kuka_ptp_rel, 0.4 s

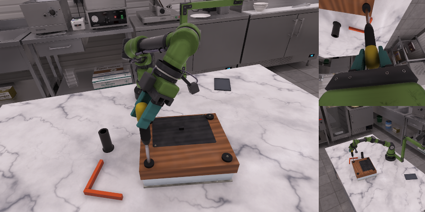R joints 23 61 84 46 135 -145 -31, 562 -105 289, 11 -58 -80, 98 19 0, 39. Camera 941 -127 592, -80 16 -58, 23 97 -5

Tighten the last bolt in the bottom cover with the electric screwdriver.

PTP_REL {A1 -0.45, A2 -0.61, A3 -0.27, A4 -0.93, A5 0.69, A6 -0.60, A7 -0.26}
GRIP(28.7)
